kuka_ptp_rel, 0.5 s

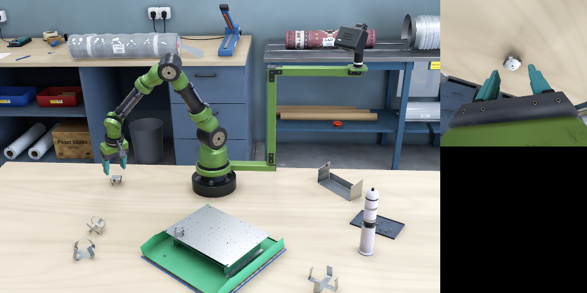R joints 47 23 -40 121 -4 37 36, 9 -384 76, -18 -18 -97, 72 -70 0, 60. Camera 1553 246 907, -90 -13 -42, -12 99 -4

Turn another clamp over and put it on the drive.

PTP_REL {A1 1.02, A2 0.97, A3 0.75, A4 0.31, A5 1.32, A6 -1.48, A7 -0.47}
